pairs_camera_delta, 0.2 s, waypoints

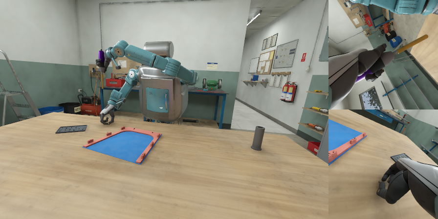R -373 103 996, 16 99 3, -66 13 -74, 0, tips 17 36 106, 18 57 108, 6 43 74. L -422 -261 872, -93 35 -9, 18 21 -96, 0, tips 66 -95 79, 21 -30 77, 5 -27 63. Base. Camera 353, 4 -97 -24

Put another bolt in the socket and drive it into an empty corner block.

R: position x=+0 y=+3 z=+1 thumb thumb_x=+0 thumb_y=+1 thumb_z=+1 index index_x=+0 index_y=+0 index_z=+1 middle middle_x=+0 middle_y=+0 middle_z=+0 | L: position x=+0 y=-1 z=+0 rotation rx=+0.0 ry=+0.1 rz=-0.3 grip=+1 thumb thumb_x=-1 thumb_y=+0 thumb_z=+1 index index_x=+0 index_y=-1 index_z=-7 middle middle_x=+0 middle_y=-5 middle_z=-5
